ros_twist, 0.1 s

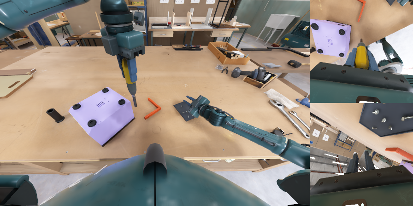R 567 -197 98, 87 40 -28, -48 58 -66, 20. L 402 81 364, 0 0 -100, -65 -76 1, 30. Base. Head 0 46. Camera 110 0 540, 69 0 -72, 0 -100 0

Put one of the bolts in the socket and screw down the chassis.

right_twist: {linear: {x: 0.000, y: -0.016, z: -0.038}, angular: {x: 0.04, y: 0.68, z: -0.81}}
right_gripper: {position: 0.019}
left_twist: {linear: {x: 0.000, y: 0.000, z: 0.000}, angular: {x: 0.00, y: 0.00, z: 0.00}}
left_gripper: {position: 0.000}
cmd_vel: {linear: {x: 0.000, y: 0.000}, angular: {z: 0.00}}
head: {pan: 0.00, tilt: 0.00}
